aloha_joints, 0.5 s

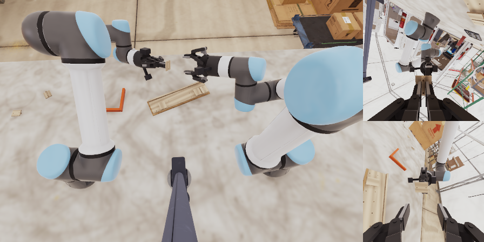R joints 7 3 147 205 44 93, 427 -62 234, 47 79 -40, 60 4 80, 54. L joints 5 46 84 9 33 -1, 469 46 193, -53 -80 28, 67 -60 -43, 6. Camera -100 -3 841, 41 -2 -91, -6 -100 0
[0.088, 0.796, 1.475, 0.149, 0.573, -0.013, 0.07, 0.127, 0.051, 2.571, 3.578, 0.761, 1.617, 0.64]

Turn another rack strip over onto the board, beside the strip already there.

[0.177, 0.874, 1.414, -0.149, 0.516, -0.277, 0.00, 0.190, 0.183, 2.513, 3.717, 0.794, 1.689, 0.64]
